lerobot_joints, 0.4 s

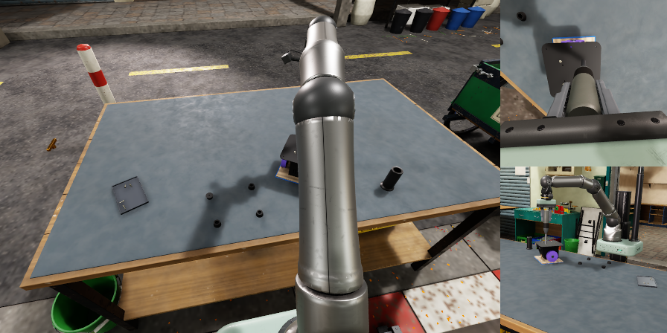R joints 6 43 -22 53 15 86 97, 661 -177 272, 1 0 -100, 87 -50 1, 36. Torso joints 441. Base. Camera 11 135 694, 69 -13 -71, -18 -98 0
{"j1.pos": 6.0, "j2.pos": 43.4, "j3.pos": -21.8, "j4.pos": 52.6, "j5.pos": 14.9, "j6.pos": 86.0, "j7.pos": 96.6, "grip.pos": 33, "t1.pos": 440.6, "forward.pos": 0.0, "left.pos": 0.0, "turn_left.pos": 0.0}

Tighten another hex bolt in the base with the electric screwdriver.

{"j1.pos": 5.9, "j2.pos": 43.8, "j3.pos": -21.8, "j4.pos": 52.9, "j5.pos": 14.9, "j6.pos": 85.5, "j7.pos": 96.6, "grip.pos": 0, "t1.pos": 440.3, "forward.pos": 0.0, "left.pos": 0.0, "turn_left.pos": 0.0}
